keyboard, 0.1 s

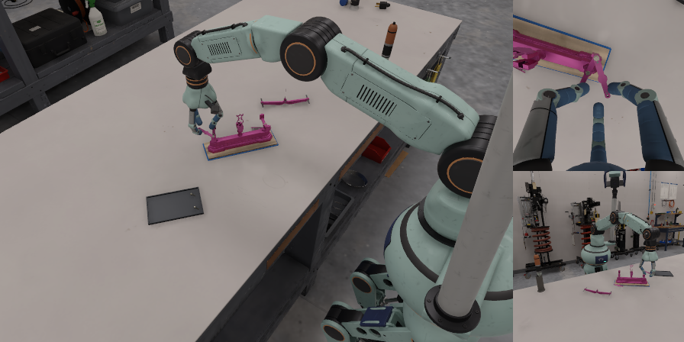R -165 750 900, 0 100 0, -100 0 -8, 32, tips 0 -24 147, 21 12 147, -20 12 146. Base. Camera 836, 0 73 69, 100 1 0

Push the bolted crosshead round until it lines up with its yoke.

> x15
